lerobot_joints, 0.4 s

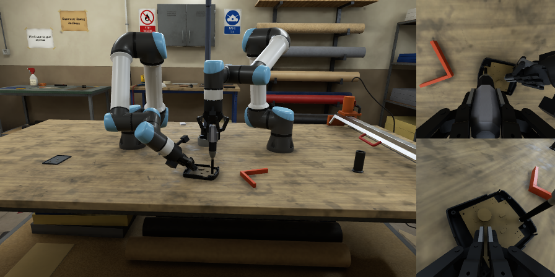R joints 11 26 116 119 47 42, 446 -43 798, -41 62 -67, 69 69 21, 5. L joints 28 11 102 112 90 28, 473 46 950, 0 0 -100, 0 -100 0, 31. Camera 1589 66 1260, -96 -3 -28, -4 100 1
{"right_j1.pos": 10.9, "right_j2.pos": 25.9, "right_j3.pos": 116.1, "right_j4.pos": 118.7, "right_j5.pos": 47.4, "right_j6.pos": 41.5, "right_grip.pos": 5, "left_j1.pos": 28.2, "left_j2.pos": 10.7, "left_j3.pos": 101.9, "left_j4.pos": 112.4, "left_j5.pos": 90.0, "left_j6.pos": 28.2, "left_grip.pos": 37}

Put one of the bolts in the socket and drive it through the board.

{"right_j1.pos": 11.1, "right_j2.pos": 26.3, "right_j3.pos": 116.4, "right_j4.pos": 119.9, "right_j5.pos": 47.5, "right_j6.pos": 41.7, "right_grip.pos": 9, "left_j1.pos": 28.2, "left_j2.pos": 11.0, "left_j3.pos": 102.5, "left_j4.pos": 113.4, "left_j5.pos": 89.8, "left_j6.pos": 28.1, "left_grip.pos": 26}
